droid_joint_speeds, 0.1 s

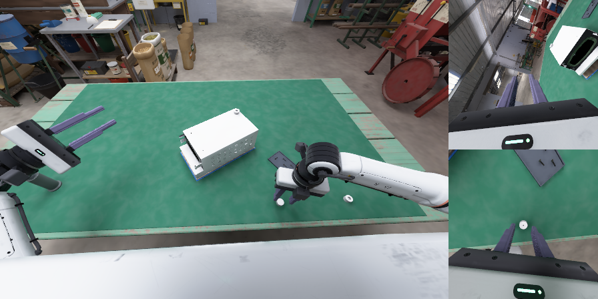R joints 39 58 -66 131 -122 90 82, 302 -225 54, -1 0 -100, -27 -96 0, 44. L joints -3 21 36 111 -80 72 -121, 483 315 301, 74 -67 0, -31 -34 -89, 32. Torso joints 390. Base. Camera 143 -4 589, 58 -3 -81, -5 -100 0

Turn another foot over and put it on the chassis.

[0.00, 0.00, 0.00, 0.00, 0.00, 0.00, 0.00, 0.65, 0.00, 0.00, 0.00, 0.00, 0.00, 0.00, 0.00, 0.75, 0.000, 0.000, 0.000, 0.00]
